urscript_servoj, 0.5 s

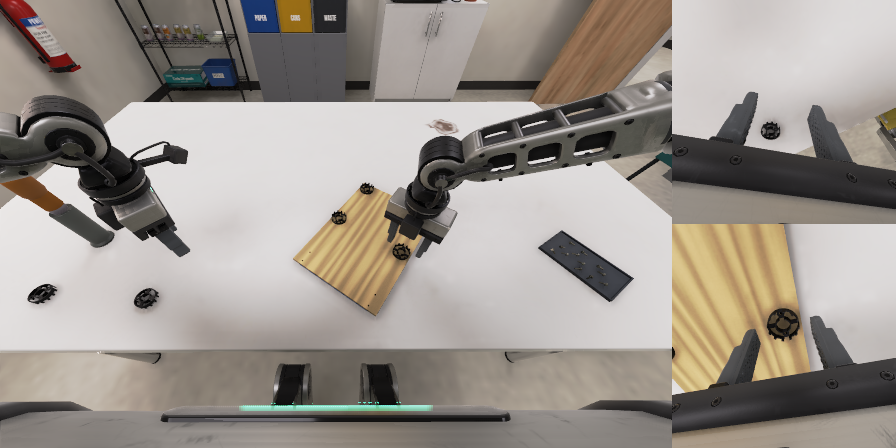R joints 105 37 -126 115 -90 61 110, 380 -152 45, 0 0 -100, -58 -81 0, 56. L joints 100 74 -106 124 -91 84 3, 350 298 111, 0 0 -100, -73 -68 0, 56. Torso joints 348. Base. Head 0 52. Camera 115 0 454, 62 0 -79, 0 -100 0
servoj([1.8269, 0.6482, -2.1941, 2.0049, -1.5706, 1.0683, 1.9131]) # right
rq_move(124) # right
servoj([1.7431, 1.2931, -1.8434, 2.1642, -1.5911, 1.4574, 0.0459]) # left
rq_move(125) # left
set_torso([0.348])
set_base([0.000, 0.000, 0.0000])
set_head([-0.0016, 0.9080])

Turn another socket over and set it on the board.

servoj([1.9535, 0.7538, -2.1280, 1.9899, -1.4200, 1.2062, 1.7518]) # right
servoj([1.6631, 1.5615, -1.8572, 2.1651, -1.6798, 1.4153, 0.3923]) # left
rq_move(78) # left
set_base([0.000, 0.000, 0.0001])
set_head([-0.0003, 0.9060])
